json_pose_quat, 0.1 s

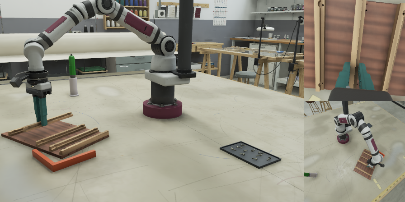R 496 57 53, 0 -1 -100, -51 86 0, 14. Camera 574 1058 379, -43 -87 -26, -90 44 0
{"arm": {"position": [0.496, 0.057, 0.053], "rotation": [0.003, 0.263, -0.965, 0.002], "gripper": 0.014}}

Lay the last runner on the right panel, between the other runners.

{"arm": {"position": [0.499, 0.067, 0.038], "rotation": [0.000, 0.263, -0.965, 0.000], "gripper": 0.000}}
